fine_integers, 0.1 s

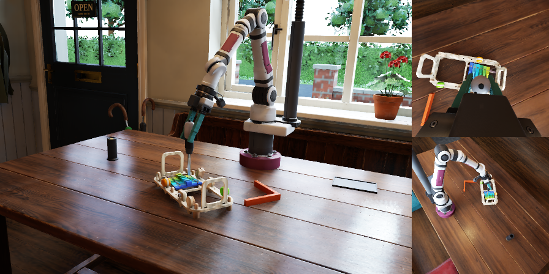R 406 -109 182, 38 -19 -91, -45 -89 0, 35. Camera 1375 488 471, -85 -46 -24, -49 87 3
40552,-10873,18162,28905,-6903,6387,3462

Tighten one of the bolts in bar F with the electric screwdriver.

40447,-10890,18246,28911,-6893,6382,87
